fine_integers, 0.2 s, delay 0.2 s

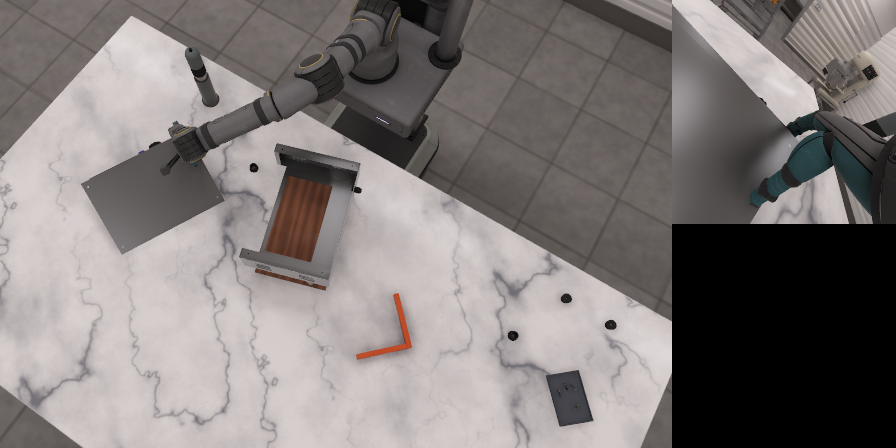R 529 -264 830, 0 -1 -100, -44 -90 1, 81, tips 13 -10 103, 18 87 105, 3 89 105. Base. Camera 845 391 2072, -27 -17 -95, -54 84 0
52950,-26442,82965,30507,-7066,28,8060,1272,-1048,10325,1781,8659,10472,347,8946,10523,0,0,0

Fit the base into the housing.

54533,-23500,82885,30151,-8689,45,6893,1259,-1023,10333,1781,7359,10772,348,8951,10517,2,2,0
